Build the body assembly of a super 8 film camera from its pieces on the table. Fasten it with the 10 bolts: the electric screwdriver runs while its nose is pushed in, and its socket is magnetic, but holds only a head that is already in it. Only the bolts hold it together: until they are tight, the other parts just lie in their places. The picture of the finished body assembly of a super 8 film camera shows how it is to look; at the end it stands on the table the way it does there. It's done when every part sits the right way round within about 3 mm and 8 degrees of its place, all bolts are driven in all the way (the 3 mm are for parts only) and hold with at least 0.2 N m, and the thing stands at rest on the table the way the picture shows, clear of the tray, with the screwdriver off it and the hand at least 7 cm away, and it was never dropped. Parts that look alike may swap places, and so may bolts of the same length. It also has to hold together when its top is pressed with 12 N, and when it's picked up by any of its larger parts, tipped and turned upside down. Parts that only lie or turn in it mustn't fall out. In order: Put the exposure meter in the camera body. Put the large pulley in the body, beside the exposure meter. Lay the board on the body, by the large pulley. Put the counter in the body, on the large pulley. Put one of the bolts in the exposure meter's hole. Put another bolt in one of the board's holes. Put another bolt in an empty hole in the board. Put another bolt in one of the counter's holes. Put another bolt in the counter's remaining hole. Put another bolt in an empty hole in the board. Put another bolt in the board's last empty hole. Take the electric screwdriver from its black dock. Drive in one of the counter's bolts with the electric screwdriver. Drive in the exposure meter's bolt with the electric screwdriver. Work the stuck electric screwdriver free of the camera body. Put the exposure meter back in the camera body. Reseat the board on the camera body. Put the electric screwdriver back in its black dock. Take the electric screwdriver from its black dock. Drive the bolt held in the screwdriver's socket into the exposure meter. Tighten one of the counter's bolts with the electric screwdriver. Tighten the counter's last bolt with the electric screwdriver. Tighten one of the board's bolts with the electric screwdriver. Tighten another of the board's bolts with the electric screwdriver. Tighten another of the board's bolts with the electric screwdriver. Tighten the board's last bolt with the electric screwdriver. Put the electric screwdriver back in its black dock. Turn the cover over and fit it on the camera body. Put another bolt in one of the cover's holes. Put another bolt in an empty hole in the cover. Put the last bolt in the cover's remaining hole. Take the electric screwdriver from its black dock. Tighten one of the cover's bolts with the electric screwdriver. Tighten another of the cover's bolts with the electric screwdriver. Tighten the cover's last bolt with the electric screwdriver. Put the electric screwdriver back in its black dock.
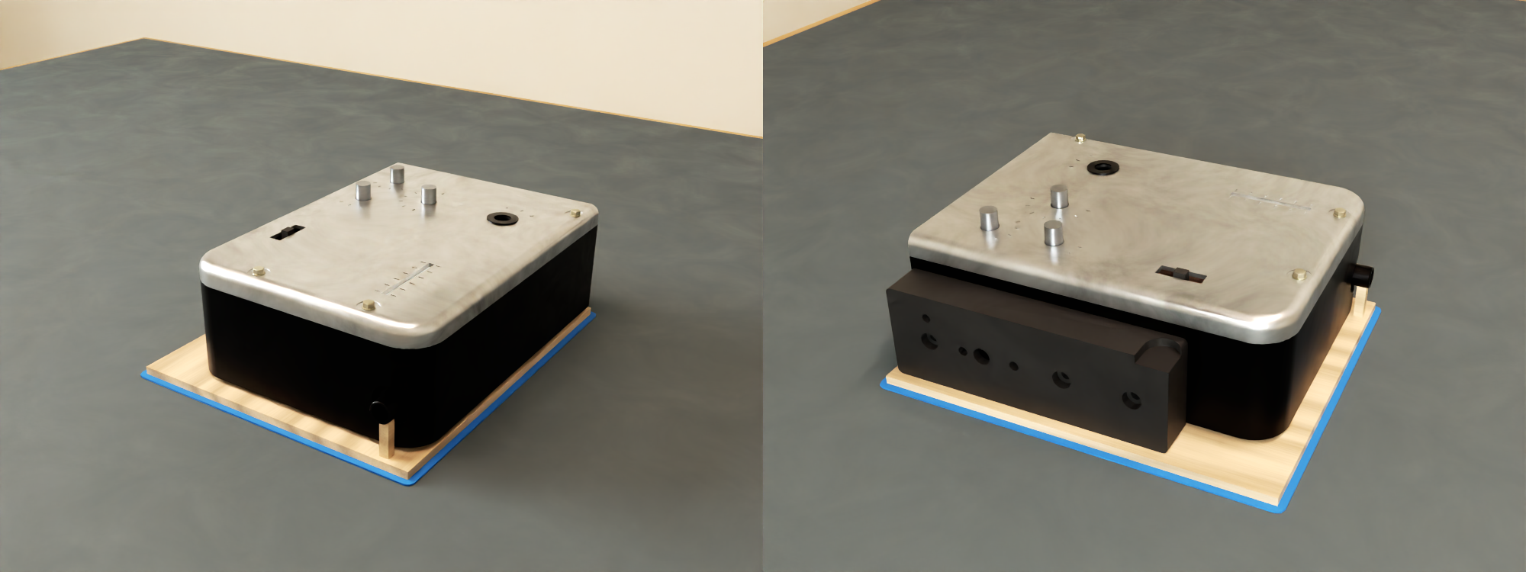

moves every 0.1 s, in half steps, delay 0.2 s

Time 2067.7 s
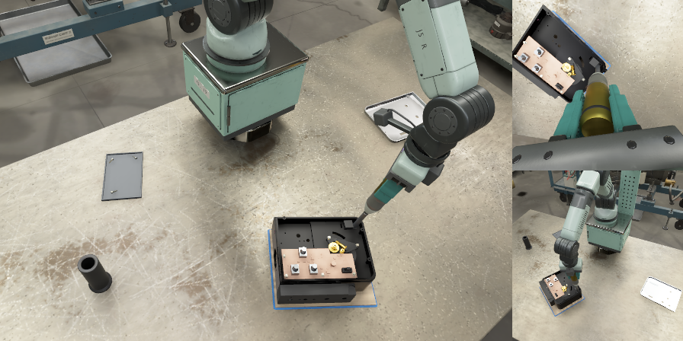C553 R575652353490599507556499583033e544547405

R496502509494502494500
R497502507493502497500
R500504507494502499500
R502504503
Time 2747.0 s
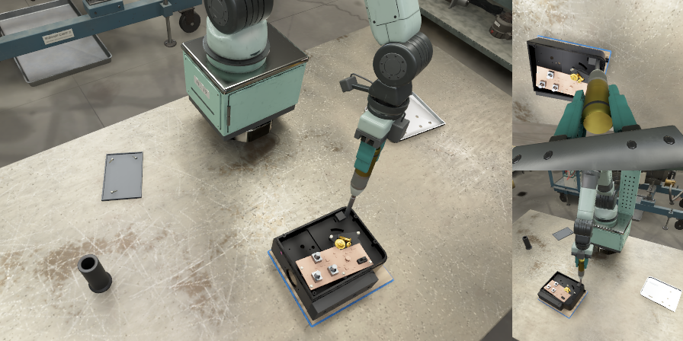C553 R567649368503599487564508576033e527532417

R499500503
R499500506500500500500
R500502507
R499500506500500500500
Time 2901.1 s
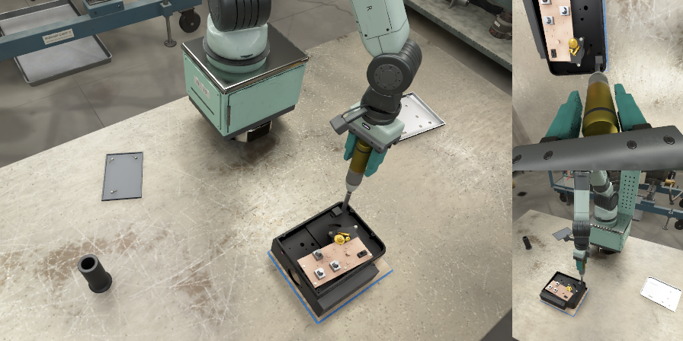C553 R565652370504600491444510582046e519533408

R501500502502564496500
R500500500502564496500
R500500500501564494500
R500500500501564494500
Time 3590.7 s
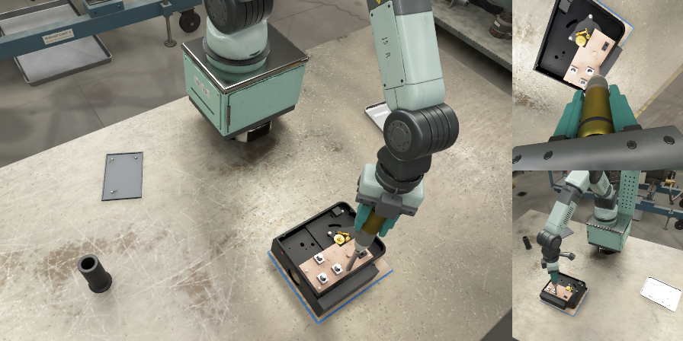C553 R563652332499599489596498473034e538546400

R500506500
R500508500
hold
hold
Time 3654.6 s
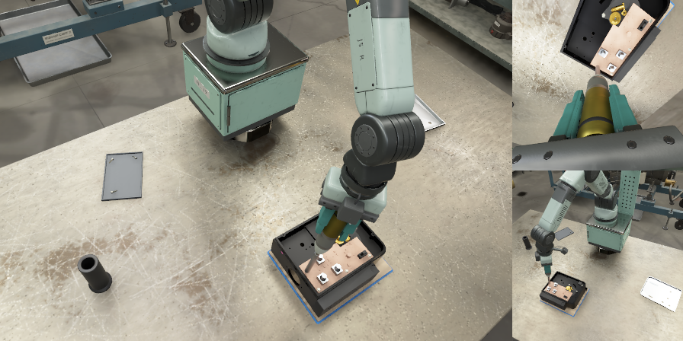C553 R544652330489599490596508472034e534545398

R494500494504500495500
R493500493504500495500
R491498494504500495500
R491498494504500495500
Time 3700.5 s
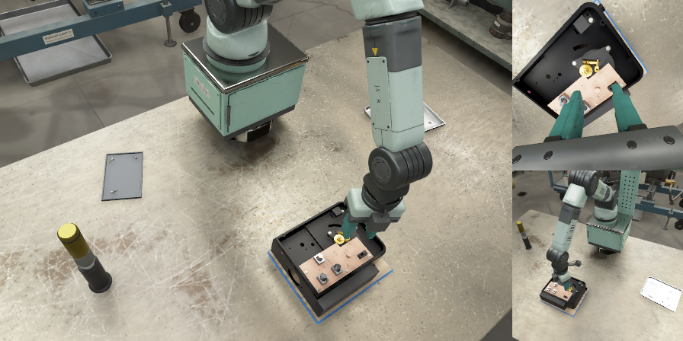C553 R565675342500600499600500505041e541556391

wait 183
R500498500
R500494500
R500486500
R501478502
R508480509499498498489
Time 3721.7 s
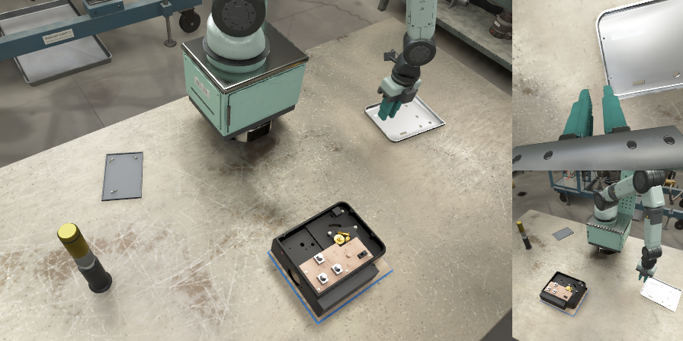C553 R607688446501600499591500542019e571556451

R502510511
R500512504
R500510500
hold
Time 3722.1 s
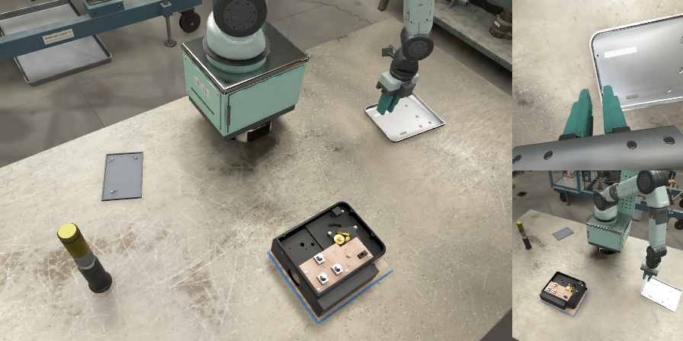C553 R608690451500600499590500543019e572558456

R500502500
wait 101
R500502500
R500506500
R500520500500498500500
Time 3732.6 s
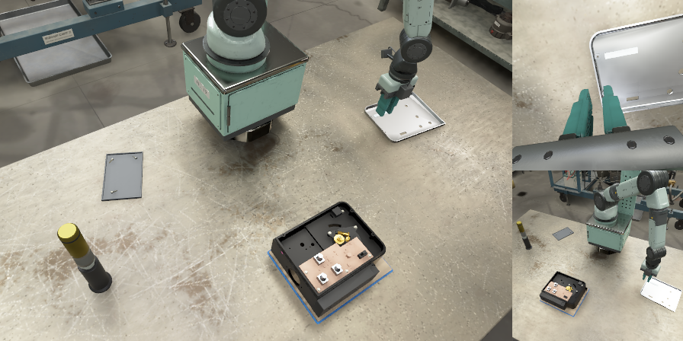C553 R608691451501600499590500543019e573559456

R500536500502498499500
R500548500
R500552500
R500546500
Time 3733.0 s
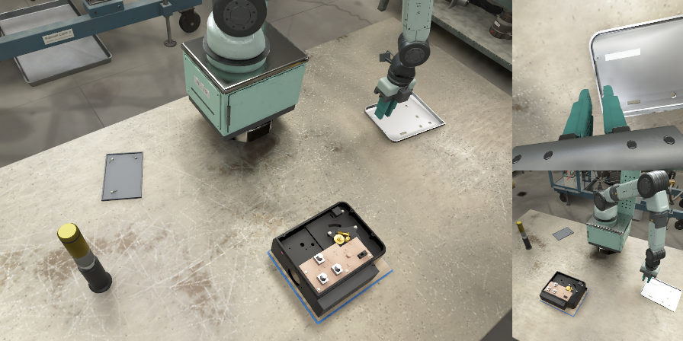C553 R608696451501600500590499544019e575562455

R500534500
R500520500
R500510500500500500482
hold
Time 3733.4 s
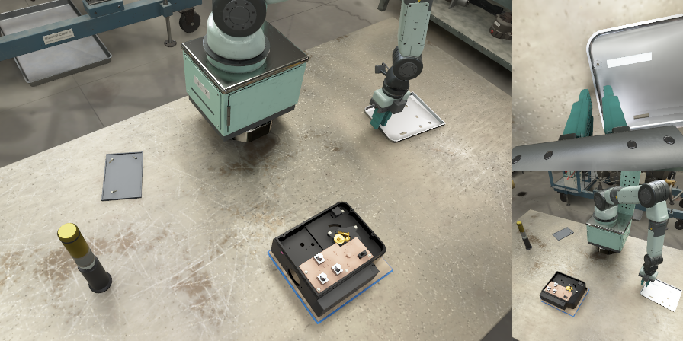C553 R608705451501600500590499544019e580570454

hold
hold
hold
hold
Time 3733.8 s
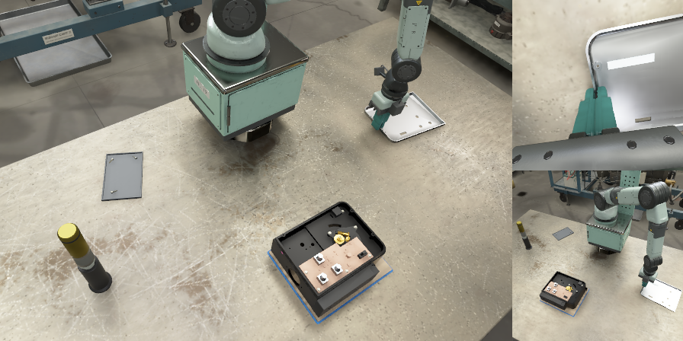C553 R608706451501600500590499544003e580571454

hold
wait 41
R500496496498498504500
R499488487497496507500
R497474464492494514500
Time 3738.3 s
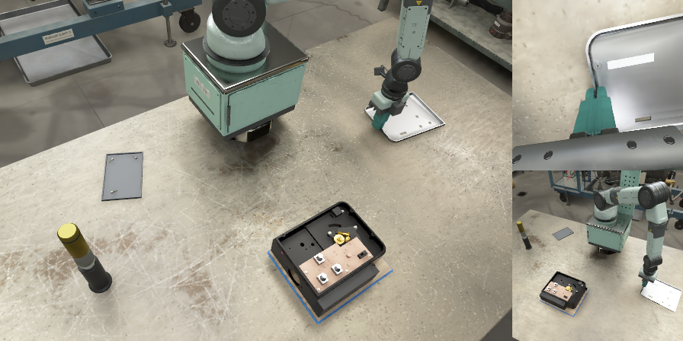C553 R608706451501600500590499544003e580571454

R495458439488492522500
R500440420483488529500
R502428409477484535500
R503426406474486537500e501508525
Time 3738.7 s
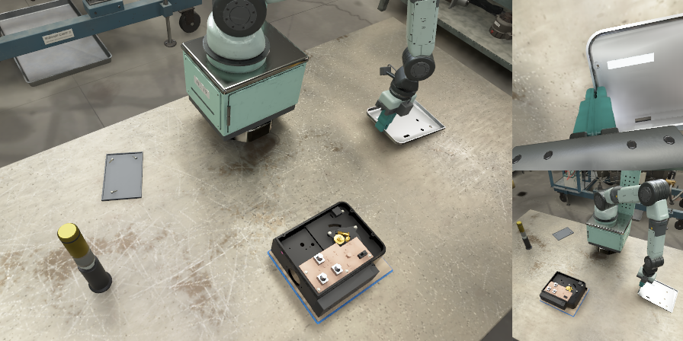C553 R608699442489599494586512549003e579569455

R505428412474488537500
R506432419473488536500
R509434424470490535500
R509436431470490535500
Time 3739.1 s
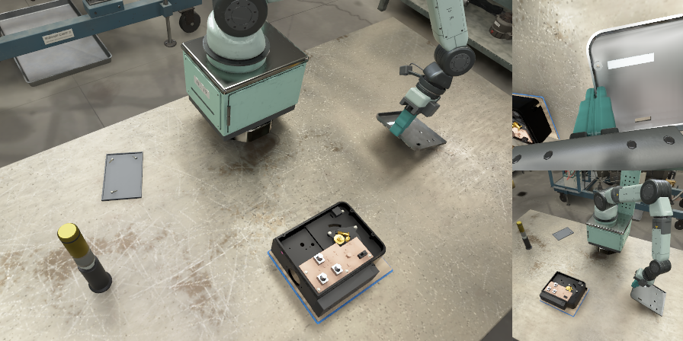C553 R609684423465590475573543554002e579569458

R509440438470490535500
R509446447469492533500
R509450450469496533500
R505458452472496531500
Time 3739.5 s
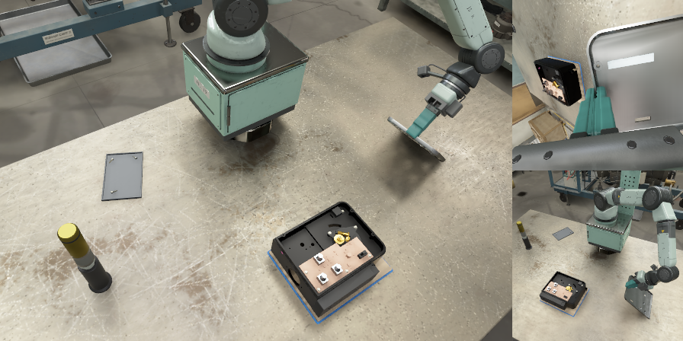C553 R611670409446571455554570547002e582576459

R501466448475498527500
R487474442481498519500
R475480433489500512500
R465482428494502506500
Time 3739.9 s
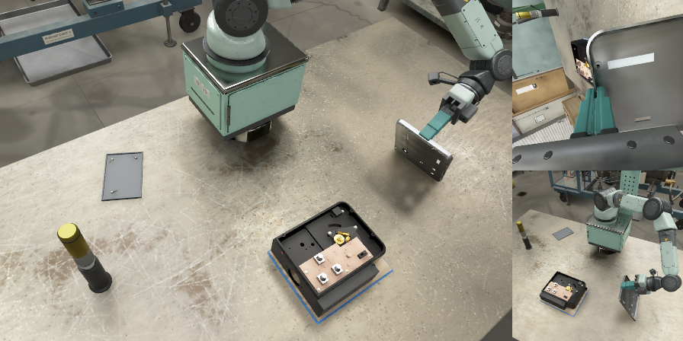C553 R611661396434547442535588531002e587589458

R457482423498504501500
R454488425500506500500
R454494425500508500500
R450500427500510500500
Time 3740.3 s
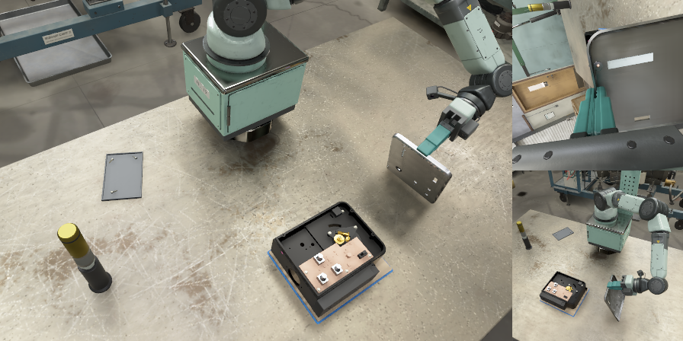C553 R603658382431544442534590528002e587586453

R450502430502510499500
R452506433500510500500
R462510446500510500500
R472512463
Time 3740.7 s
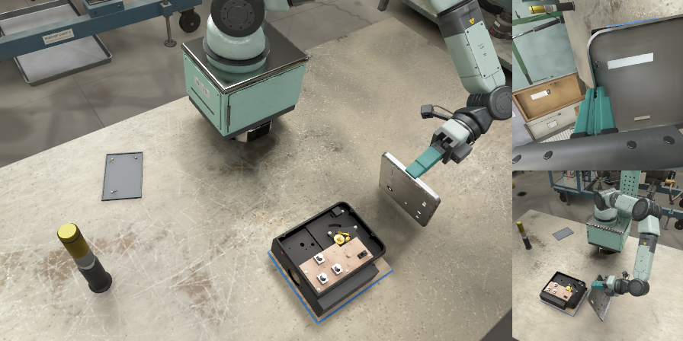C553 R591658365427544448536590525002e586585441

R484510477502504499500
R488508489502502496500
R488510491502502492500
R477516486509500485500
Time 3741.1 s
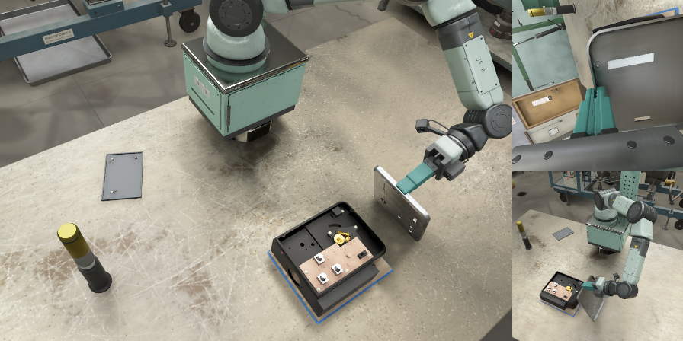C553 R587660359425545451537590525002e586586437

R464528476516500476500
R456538471519500470500
R455546469521500466500
R456552471521502466500
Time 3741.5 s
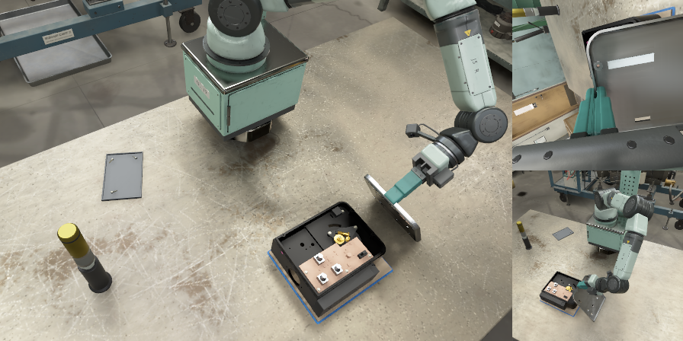C553 R579666354434562456551579534002e581577430

R460554473521500466500
R468548480517502471500
R477540486514502477500
R486526492508500486500
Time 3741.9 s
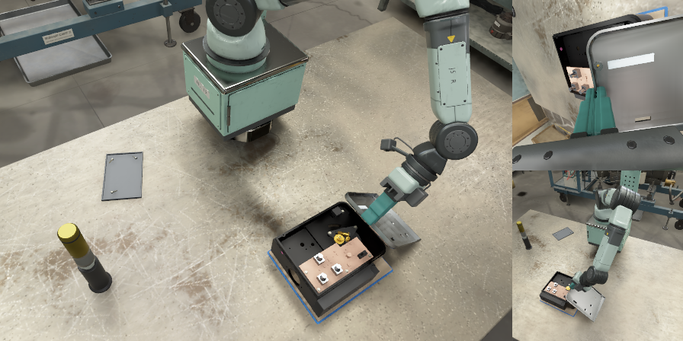C553 R570676348452582468568558545002e573569417

R493514497503500493500
R497506499
R500502500500500500500
hold
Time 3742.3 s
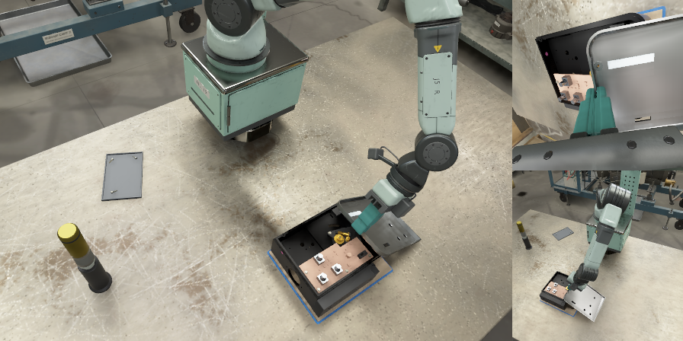C553 R568680347458586472572550548002e570568412

hold
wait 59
R500500500498502501514
R500500500498502501507
hold
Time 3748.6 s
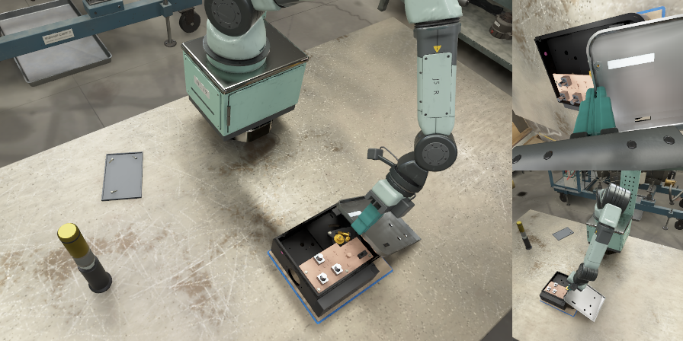C553 R568680347458587472572550548002e569568412

hold
R500500500501500502504
hold
R500500500500500500508
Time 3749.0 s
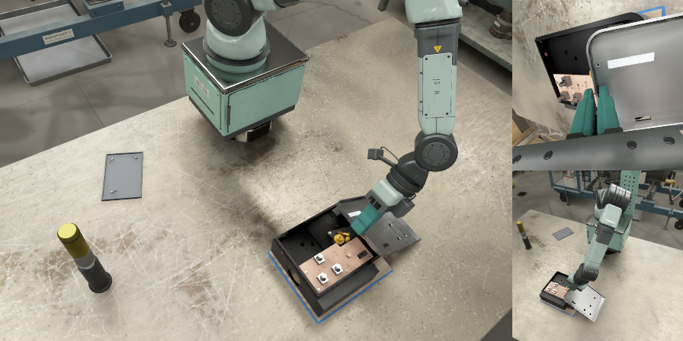C553 R568680347458586472572551547008e570568412

R501496502
R505490504502500496500
R507484503505500490500
R504484502512500481504
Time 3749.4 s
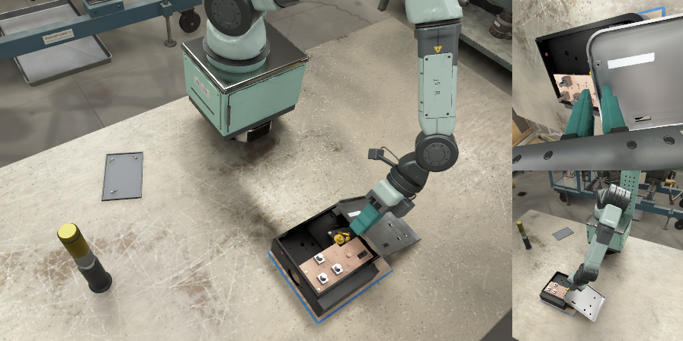C553 R568680347458586472572551547016e570568412

R501488502522500470500
R498490501529500459500
R497492499532500449500
R496494498536502445504e370472409
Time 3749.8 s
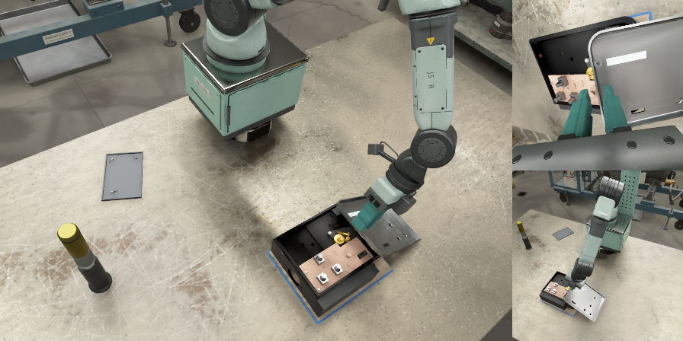C553 R569677348474595483579532552020e556558402

R494496494537502442500e368494408
R494502494539500441500
R492504495540500440500
R492506495539500441500
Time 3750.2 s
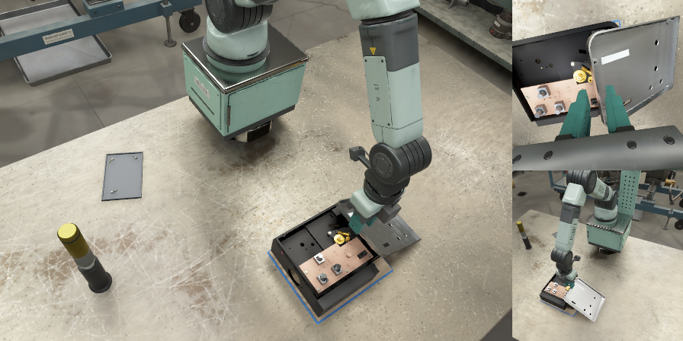C553 R568676347507600505584491554024e536555389

R491508494538500439500
R492508495536500440505
R493506497535502446500
R496506498529502456500
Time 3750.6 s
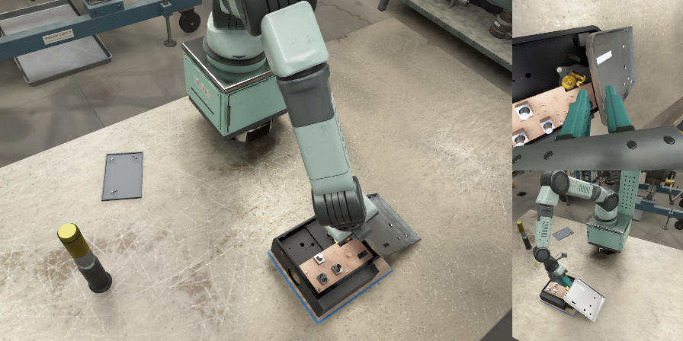C553 R566677346551579534566439543024e500572367

R502508499520500468497
R504508502513500480500
hold
hold
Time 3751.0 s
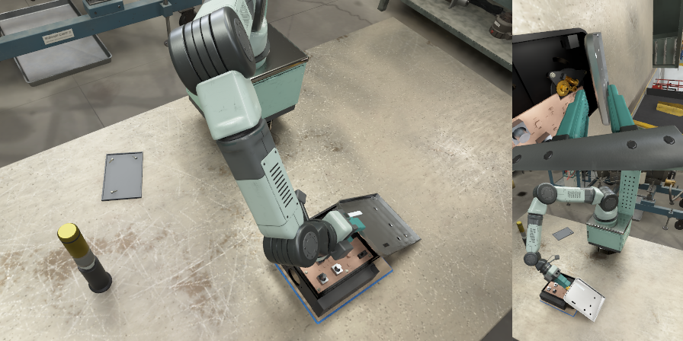C553 R566679345571554546545416530029e489588362

hold
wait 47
R504502502
R510506505
R523514514501500497500
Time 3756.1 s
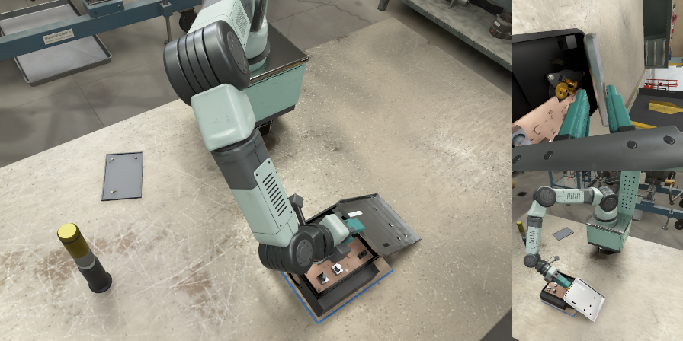C553 R566679346572552546543414528026e489589361

R533522522501500497503
R539526525
R535524523500500500497
R524516516
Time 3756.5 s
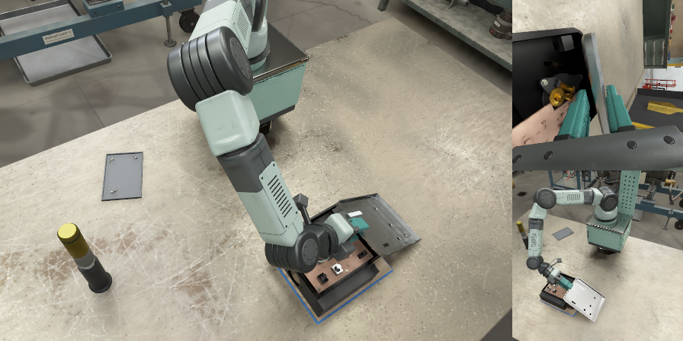C553 R570682348573551547542414528026e491591361

R512508509500500500475
hold
hold
hold
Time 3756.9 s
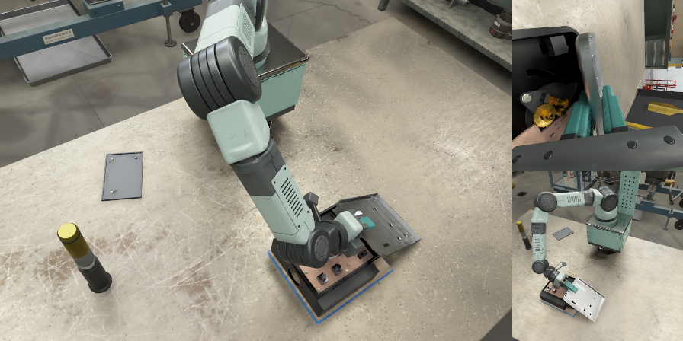C553 R576686352573551547542414528017e494594360

hold
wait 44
R503496501498500504500
R504492502494500509500
R511482507484500524500
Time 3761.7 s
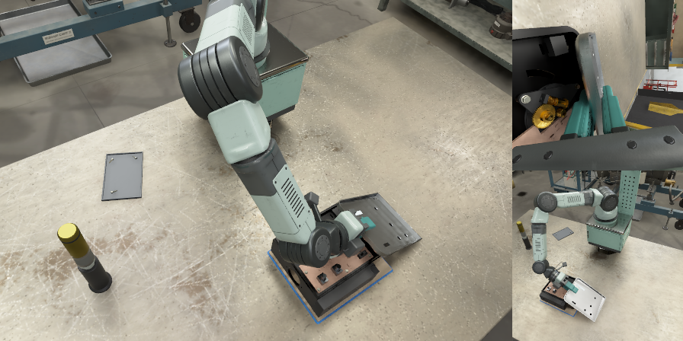C553 R576686352572551547543414528017e494594360

R519470512474500542500
R528460518467498553500
R530456522463498558500
R535456523461500559500
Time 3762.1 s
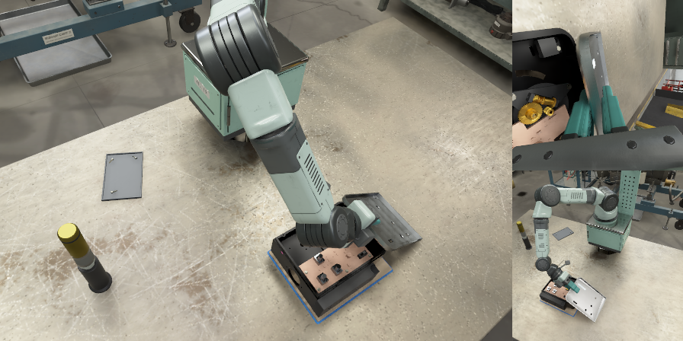C553 R578682354562568540557427537016e503579364

R539460525463500558500e648418620
R542460526468500551500
R547456527471498541500
R537448522478500530500
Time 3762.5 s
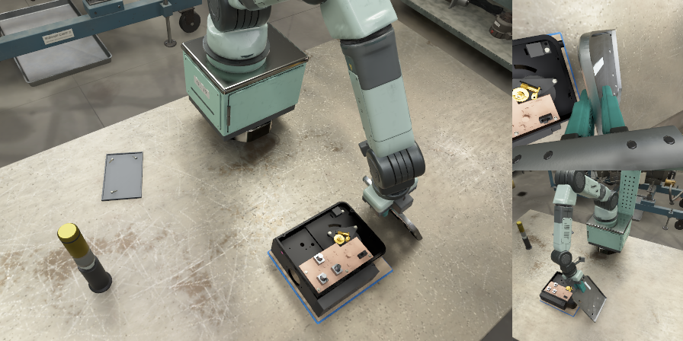C553 R585673358526595517580469552015e532556386

R525436513487500517500
R508432505493500511500
R498432497494500509500
R486438492489500516500
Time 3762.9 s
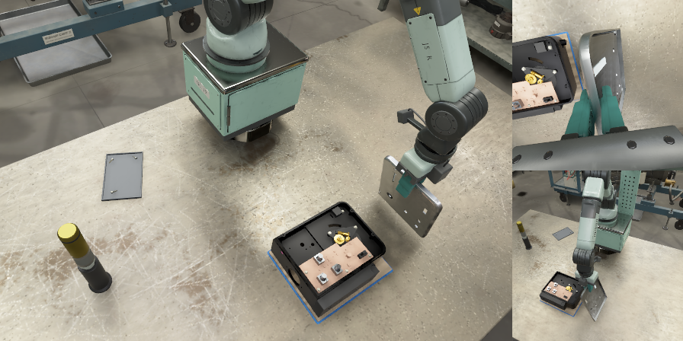C553 R593662363503600501584497555015e548549405

R474442485481500530500
R464450480474500545500
R456458475466500552500
R454472475465500554500
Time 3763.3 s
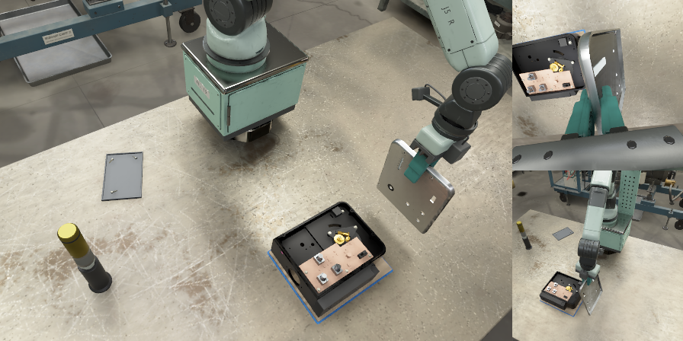C553 R590648362489599492583513554015e549545414

R454484475465500557500
R453502473463500558500
R454516475462498556500
R455532476463498558500
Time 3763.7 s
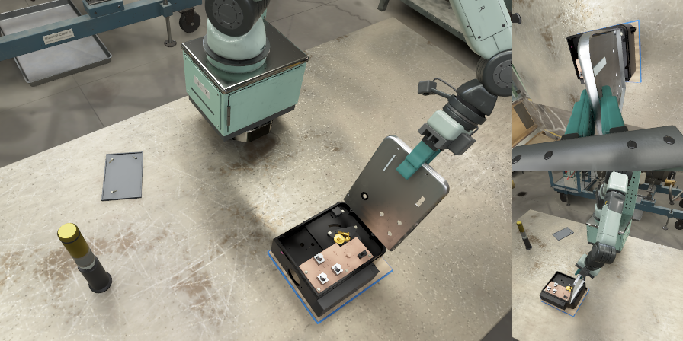C553 R579642355448579467566562543015e564553425

R453546477465500557500
R458554481467500553500
R464556484471500544500
R476548491481500530500
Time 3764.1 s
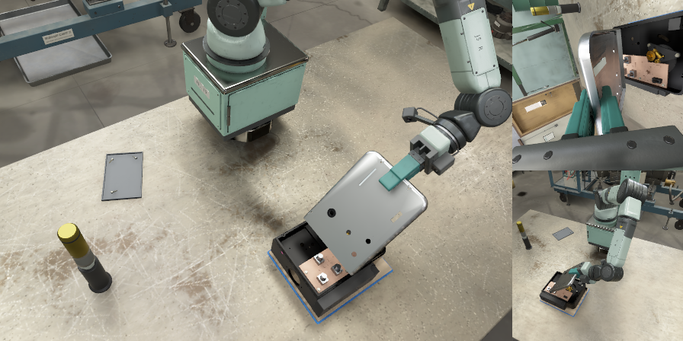C553 R571648351425546451538589525015e576568428

R487538494490500518500
R495532496
R497530499
R500524500
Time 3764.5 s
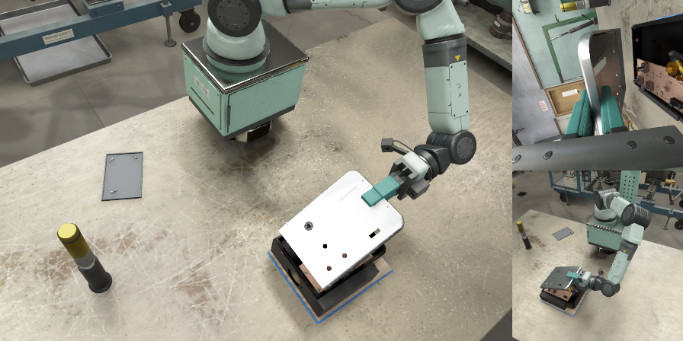C553 R566658349418519446516598510015e585589429

R500514500499500503500
R498506501
hold
hold
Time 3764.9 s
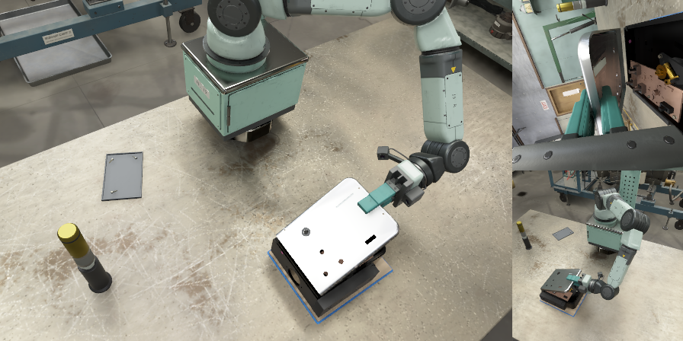C553 R565664348418518446515598510015e586593428

hold
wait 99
R503500501498500501500
R503502501498500504500
R501506502496500505500
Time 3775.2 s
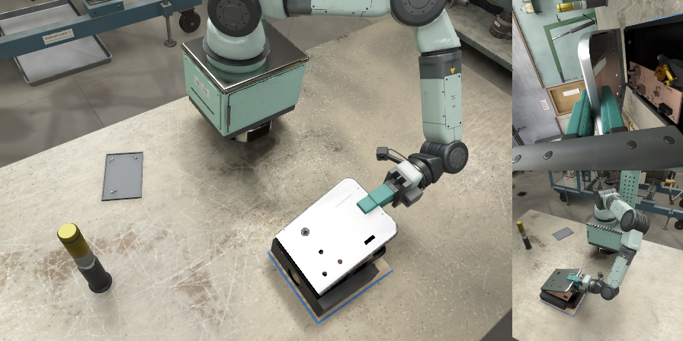C553 R565664348417518446515598510015e586594428

R500508500
R502510499
R503512501
R504516502
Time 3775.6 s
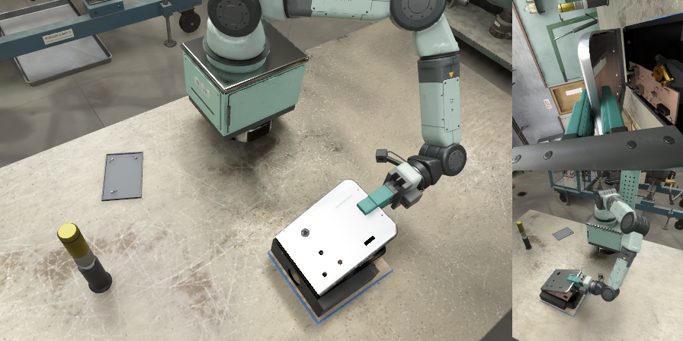C553 R566665349417516446513599508015e586596428

R505518504
R509528506502500499500
R510536508
R510538508
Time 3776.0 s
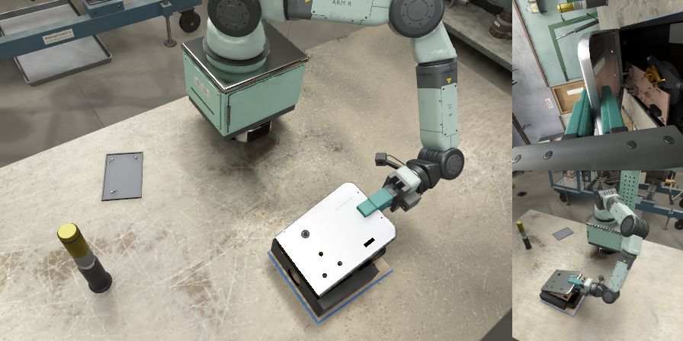C553 R567669349417514446512599508015e587600428

R509540506
R507534503
R504526502
R501516502502500496514
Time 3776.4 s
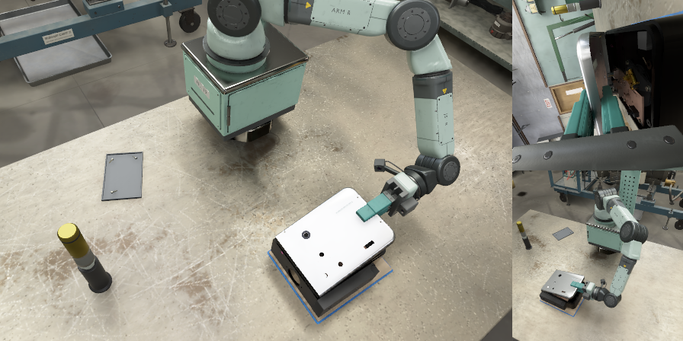C553 R569677351417514446512599508016e588607428

R500506500503500498505
R502500499502500496510
R503496501504500495500
R507498503505500492508
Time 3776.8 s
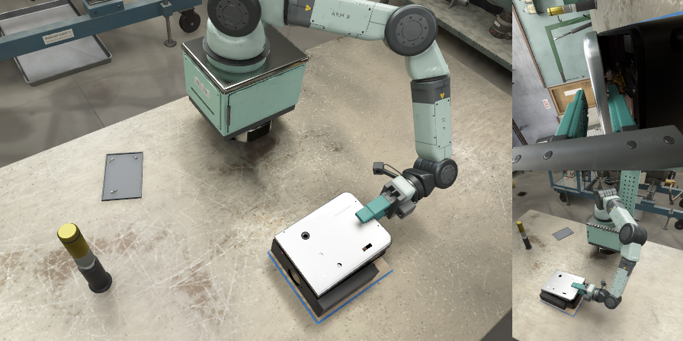C553 R569680351417515446512599509028e588610427

R509500506505500490500
R509500506509500488500
R511500507510500486500
R514504508509500485500
